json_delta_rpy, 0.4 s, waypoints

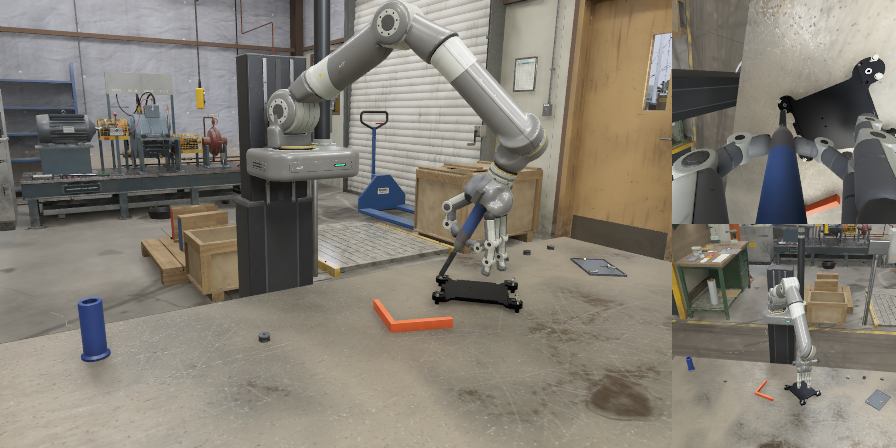R 524 225 129, -44 -13 -89, 85 25 -46, 23, tips 0 -26 158, 30 103 173, 0 20 160, -30 95 176. Base. Camera 1361 -598 426, -85 48 -22, 49 87 0

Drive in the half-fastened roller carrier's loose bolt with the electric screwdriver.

{"arm": {"position": {"x": -13.1, "y": -3.7, "z": 16.5}, "rotation": {"roll": 2.4, "pitch": -6.5, "yaw": -0.7}, "grip": 0.05, "thumb": {"thumb_x": 0.0, "thumb_y": 15.2, "thumb_z": -7.4}, "index": {"index_x": 0.0, "index_y": 5.1, "index_z": -3.5}, "middle": {"middle_x": 0.0, "middle_y": -24.1, "middle_z": -14.6}, "ring": {"ring_x": 0.0, "ring_y": -0.1, "ring_z": 0.1}}, "base": {"forward": 0.2, "left": 0.0, "turn_left": 0.0}}
